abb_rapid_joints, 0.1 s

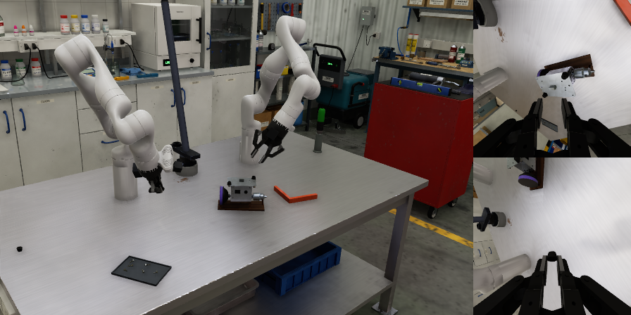R joints -48 43 -45 91 6 83 57, 399 -378 187, -38 43 -82, 69 -45 -56, 15. L joints 4 31 -19 97 -26 61 54, 418 50 206, -26 -48 -84, 80 38 -46, 30. Camera 1560 -1043 804, -71 61 -36, 64 77 4
T_ROB_R: MoveAbsJ [-48.2,43.4,-44.7,91.4,5.7,82.6,57.1], vmax, fine, tool0;
T_ROB_R: g_MoveTo 15.1;
T_ROB_L: MoveAbsJ [3.7,30.7,-19.4,97.2,-26.1,60.6,53.7], vmax, fine, tool0;
T_ROB_L: g_MoveTo 30.4;

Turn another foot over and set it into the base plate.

T_ROB_R: MoveAbsJ [-48.7,44.1,-49.3,92.4,0.4,80.2,59.5], vmax, fine, tool0;
T_ROB_R: g_MoveTo 0.3;
T_ROB_L: MoveAbsJ [-1.1,34.1,-20.4,95.4,-31.5,65.2,54.9], vmax, fine, tool0;
